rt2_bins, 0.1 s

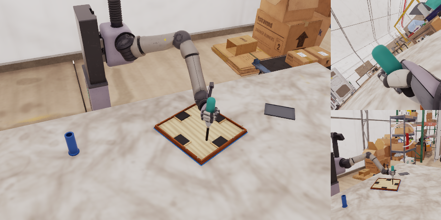R 279 -740 190, 39 -92 10, -92 -38 9, 0, tips 30 49 89, 16 28 65, 5 26 63, -7 23 60. Base. Camera -232 -1495 914, 28 74 -61, 94 -35 0

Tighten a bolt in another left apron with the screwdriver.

0 143 129 129 127 127 136 255 128 128 128 128 128 128 128 128 128 128 128 128 128 128 128
